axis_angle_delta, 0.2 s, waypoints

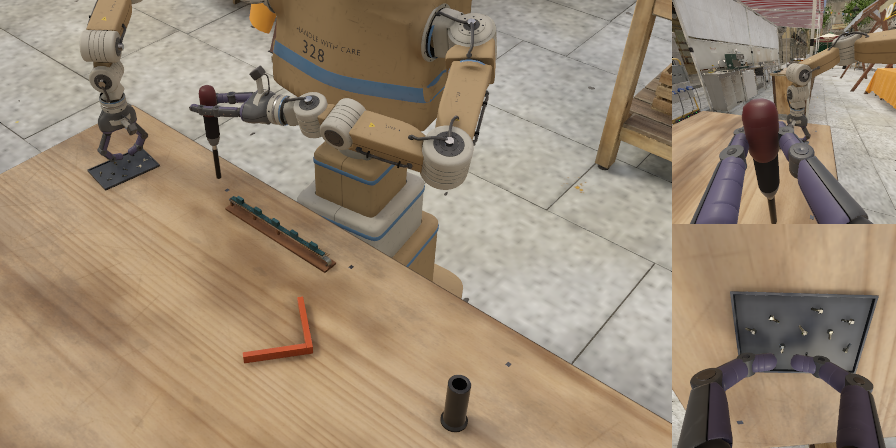R 368 -457 16, 0 -1 -100, 95 -31 1, 14, tips 0 -16 130, 0 15 130. L 374 -130 305, 14 -98 -11, -99 -14 1, 19, tips 0 -6 151, 0 -41 157. Base. Camera 1352 844 1178, -61 -42 -67, -56 83 -1

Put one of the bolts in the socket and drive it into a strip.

right position: 0.0 0.0 -0.1; gripper: 1.3; thumb: 0.0 0.1 0.0; index: 0.0 0.1 0.0
left position: 0.0 0.0 0.1; rotation: 0.35 -0.94 -0.05 0.1; gripper: 0.4; thumb: 0.1 -5.1 -4.1; index: -0.1 6.8 -1.8
